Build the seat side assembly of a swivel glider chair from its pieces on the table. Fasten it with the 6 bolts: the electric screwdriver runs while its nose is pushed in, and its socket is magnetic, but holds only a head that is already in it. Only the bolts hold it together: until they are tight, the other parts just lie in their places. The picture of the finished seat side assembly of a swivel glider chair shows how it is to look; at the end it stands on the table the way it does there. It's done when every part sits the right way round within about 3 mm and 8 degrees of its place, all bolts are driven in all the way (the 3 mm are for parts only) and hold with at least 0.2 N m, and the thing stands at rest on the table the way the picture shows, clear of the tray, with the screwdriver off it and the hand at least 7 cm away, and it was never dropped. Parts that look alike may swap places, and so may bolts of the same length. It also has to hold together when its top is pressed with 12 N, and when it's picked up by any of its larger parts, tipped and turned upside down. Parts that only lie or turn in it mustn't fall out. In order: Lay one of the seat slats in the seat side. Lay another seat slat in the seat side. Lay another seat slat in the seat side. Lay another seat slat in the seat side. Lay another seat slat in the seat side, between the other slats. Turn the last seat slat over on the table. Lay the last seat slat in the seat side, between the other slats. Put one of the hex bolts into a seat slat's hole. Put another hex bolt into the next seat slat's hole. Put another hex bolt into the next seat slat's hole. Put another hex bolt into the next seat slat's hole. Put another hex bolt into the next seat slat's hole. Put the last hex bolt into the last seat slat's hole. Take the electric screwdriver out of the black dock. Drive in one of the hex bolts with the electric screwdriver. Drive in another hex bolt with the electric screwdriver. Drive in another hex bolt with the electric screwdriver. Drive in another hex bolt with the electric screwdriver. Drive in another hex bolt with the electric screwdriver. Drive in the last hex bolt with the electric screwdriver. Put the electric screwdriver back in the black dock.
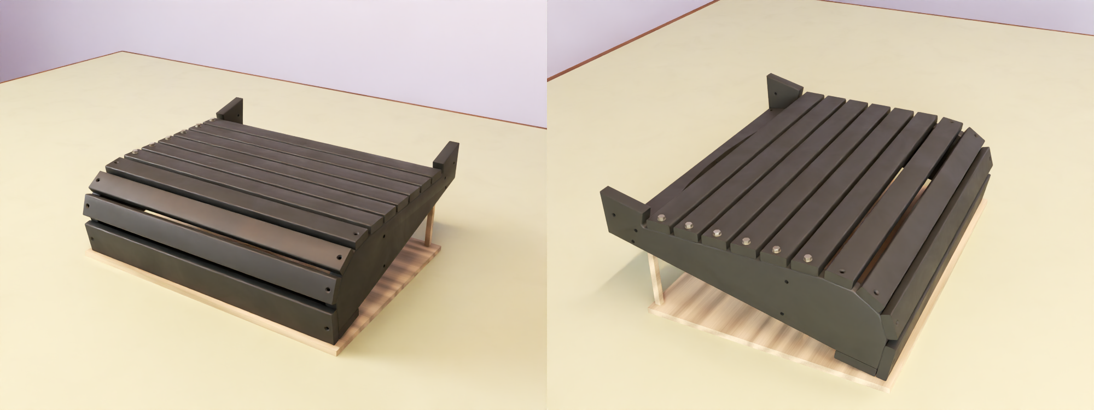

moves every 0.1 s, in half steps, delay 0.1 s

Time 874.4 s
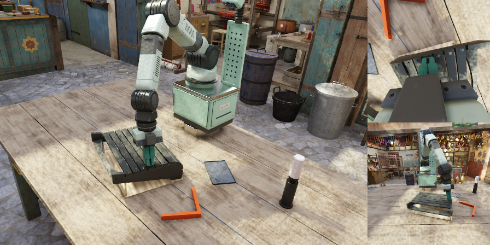C527 R477651458508598482409500460006e483531519

hold
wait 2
Re490504503
hold
hold
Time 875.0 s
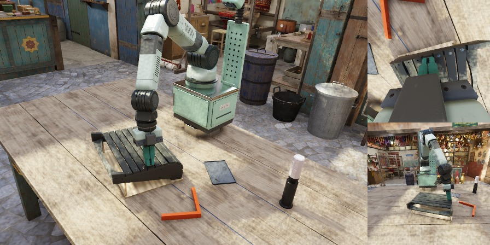C527 R477651458507598482408499460006e483531520

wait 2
R498502498
R498504498
hold
R498502498
hold
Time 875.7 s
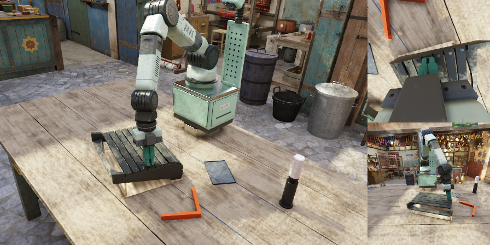C527 R477651458508598482409500460006e482531520

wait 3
R498504498
hold
R500502500
hold
